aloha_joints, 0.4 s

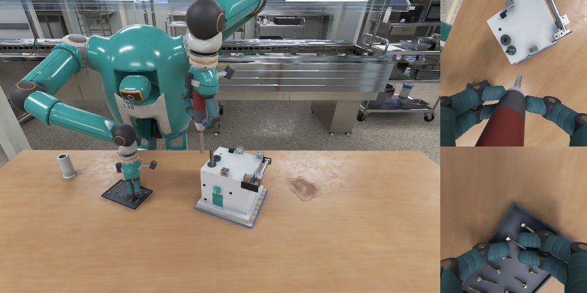R joints 92 25 -91 90 -101 71 -106, 415 29 2, 0 0 -100, 98 20 0, 8, tips 0 -13 129, 12 12 130, -12 12 130. L joints 138 66 -123 79 -45 86 59, 508 273 331, -13 -8 -99, 83 54 -16, 21, tips 0 20 129, 12 -17 130, -12 -20 130. Torso joints 458. Base. Camera 1057 323 607, -84 0 -54, 0 100 0
[2.407, 1.158, -2.150, 1.387, -0.791, 1.492, 1.022, 0.17, 0.000, 0.020, 0.129, 0.012, -0.017, 0.130, -0.012, -0.020, 0.130, 1.599, 0.440, -1.582, 1.569, -1.764, 1.238, -1.843, 0.07, 0.000, -0.013, 0.129, 0.012, 0.012, 0.130, -0.012, 0.012, 0.130, 0.458, 0.000, 0.000, 0.000]

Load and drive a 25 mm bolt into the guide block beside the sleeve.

[2.408, 1.158, -2.150, 1.385, -0.790, 1.494, 1.022, 0.05, 0.000, 0.008, 0.121, 0.012, -0.005, 0.124, -0.012, -0.011, 0.126, 1.597, 0.439, -1.583, 1.567, -1.765, 1.236, -1.844, 0.00, 0.000, -0.008, 0.129, 0.012, 0.007, 0.130, -0.012, 0.008, 0.130, 0.458, 0.000, 0.000, 0.000]
